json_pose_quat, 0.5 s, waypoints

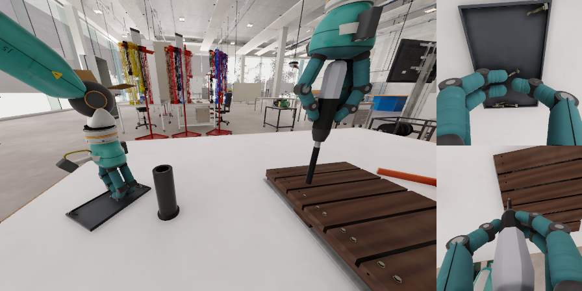R 450 -218 223, 1 -2 -100, 0 -100 2, 19, tips 0 -18 144, 12 17 146, -12 19 146. L 527 226 10, 0 0 -100, 56 83 0, 5, tips 0 12 129, 12 -11 130, -12 -11 130. Base. Head -4 20. Camera 197 -7 257, 94 -7 -34, -8 -100 0
{"right": {"position": [0.450, -0.218, 0.223], "rotation": [0.009, 1.000, -0.002, 0.007], "gripper": 0.019, "thumb": [0.000, -0.018, 0.144], "index": [0.012, 0.017, 0.146], "middle": [-0.012, 0.019, 0.146]}, "left": {"position": [0.527, 0.226, 0.010], "rotation": [0.002, -0.295, -0.955, 0.001], "gripper": 0.005, "thumb": [0.000, 0.012, 0.129], "index": [0.012, -0.011, 0.130], "middle": [-0.012, -0.011, 0.130]}, "base": [0.000, 0.000, 0.000], "head": [-0.076, 0.348]}

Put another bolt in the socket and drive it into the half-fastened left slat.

{"right": {"position": [0.450, -0.218, 0.224], "gripper": 0.004, "thumb": [0.000, 0.010, 0.130], "index": [0.012, -0.004, 0.136], "middle": [-0.012, -0.004, 0.136]}, "left": {"position": [0.527, 0.227, 0.000], "rotation": [0.001, -0.296, -0.955, 0.001], "gripper": 0.007, "index": [0.012, -0.011, 0.131], "middle": [-0.012, -0.011, 0.131]}, "base": [-0.001, 0.000, 0.000], "head": [-0.074, 0.348]}
